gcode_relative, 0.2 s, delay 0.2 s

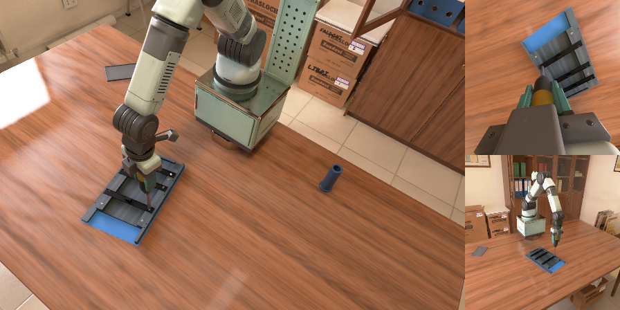R 458 -4 944, 0 0 -100, -13 -99 0, 37. Camera 781 397 1703, -56 -28 -78, -57 81 12

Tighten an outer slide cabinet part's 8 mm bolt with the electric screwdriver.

G91 G1 X0.8 Y0.3 Z-0.5 A0.0 B0.0 C0.0 S0.0
